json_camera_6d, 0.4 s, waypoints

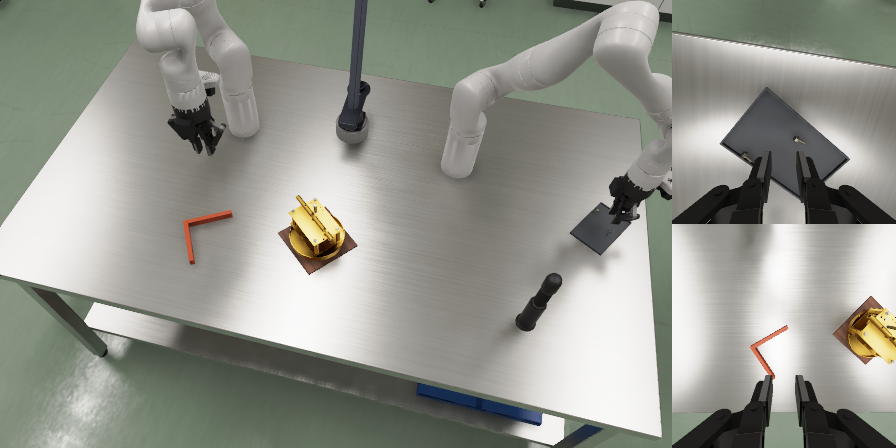R -305 -182 1249, 1 55 83, 97 20 -15, 22. L 731 -29 1411, -1 57 82, -11 82 -57, 25. Camera 1235, -1 -56 -83
{"right": {"position": [-0.305, -0.182, 1.249], "rotation": [0.254, -0.807, 0.534, 0.967, 0.205, -0.151], "gripper": 0.022}, "left": {"position": [0.731, -0.029, 1.411], "rotation": [0.994, 0.098, -0.055, -0.112, 0.815, -0.568], "gripper": 0.025}}

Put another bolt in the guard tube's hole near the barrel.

{"right": {"position": [-0.305, -0.182, 1.249], "rotation": [0.254, -0.807, 0.533, 0.967, 0.205, -0.151], "gripper": 0.022}, "left": {"position": [0.736, -0.027, 1.410], "rotation": [0.945, -0.252, 0.207, 0.325, 0.774, -0.543], "gripper": 0.025}}
